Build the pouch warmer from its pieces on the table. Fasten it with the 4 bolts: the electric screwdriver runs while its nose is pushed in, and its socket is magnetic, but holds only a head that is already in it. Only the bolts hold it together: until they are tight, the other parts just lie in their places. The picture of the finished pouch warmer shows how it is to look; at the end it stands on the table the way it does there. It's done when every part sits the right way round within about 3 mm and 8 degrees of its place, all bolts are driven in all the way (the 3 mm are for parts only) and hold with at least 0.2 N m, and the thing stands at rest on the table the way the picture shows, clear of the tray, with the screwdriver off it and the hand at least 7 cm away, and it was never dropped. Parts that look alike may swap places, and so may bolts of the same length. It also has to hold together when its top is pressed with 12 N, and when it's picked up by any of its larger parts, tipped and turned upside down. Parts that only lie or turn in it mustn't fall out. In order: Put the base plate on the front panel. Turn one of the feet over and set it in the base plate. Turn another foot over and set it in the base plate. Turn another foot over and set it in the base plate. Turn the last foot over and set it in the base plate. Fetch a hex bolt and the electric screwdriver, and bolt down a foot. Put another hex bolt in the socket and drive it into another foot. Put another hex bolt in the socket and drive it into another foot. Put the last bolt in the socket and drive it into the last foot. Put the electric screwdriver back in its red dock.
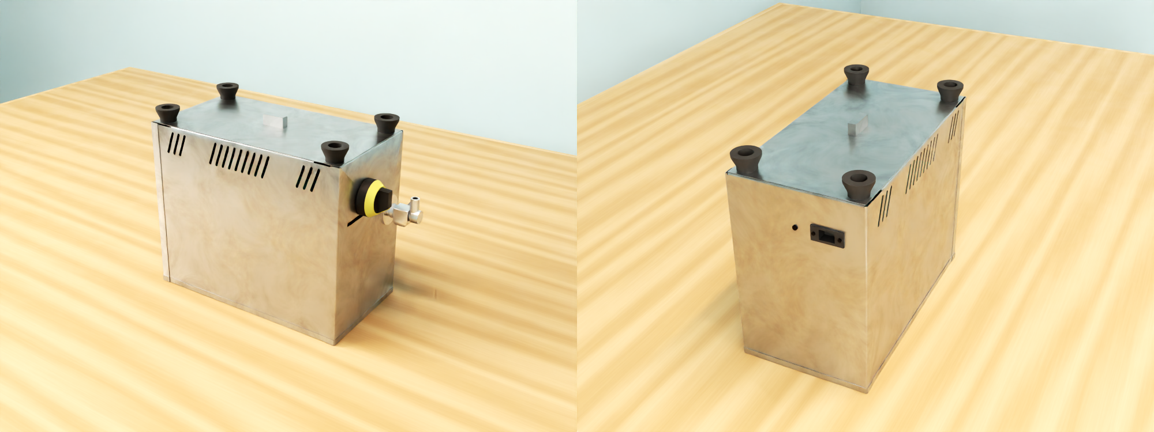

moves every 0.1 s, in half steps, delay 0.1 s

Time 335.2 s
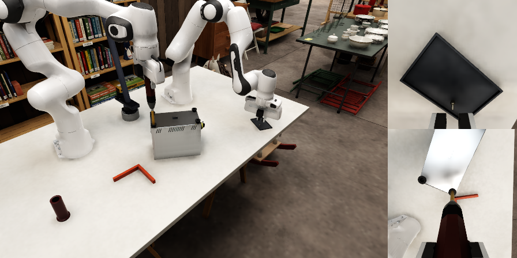C536 R455619484500600501556500417034e339551510 L592706554502600505586500448013e529573605

R497500499
hold
hold
R503500501
hold
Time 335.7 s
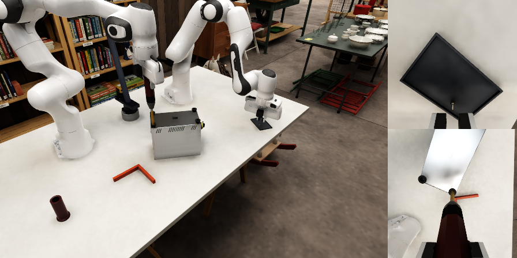C536 R455619484500600501556500417034e338552510 L592706554502600505586500448013e529573605

R503502501
hold
hold
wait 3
Re497500492
hold
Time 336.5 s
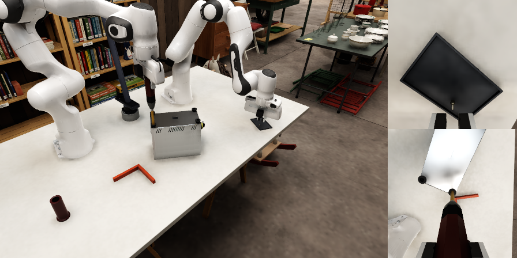C536 R455619484500600501556501417034e339551510 L592706554502600505586500448013e529573605

hold
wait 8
L500502500
L500508500
L500514500
L500518500
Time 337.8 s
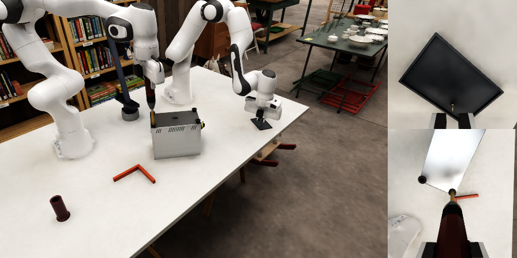C536 R455619484500600501556501417034e339551509 L592707554502600505586501448013e529573605

L503518501
L501518502
L501514502
L500508500
L500504500
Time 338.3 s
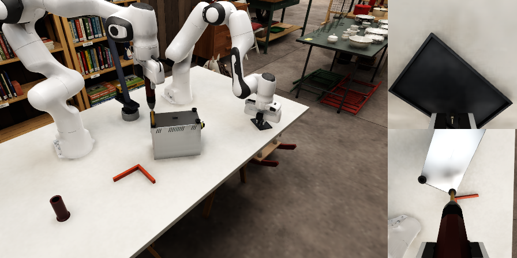C536 R455619484500600501556501417034e339551509 L592711554502600505586501448013e532576604

hold
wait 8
L500502500
L500504500
L500506500
L500504500
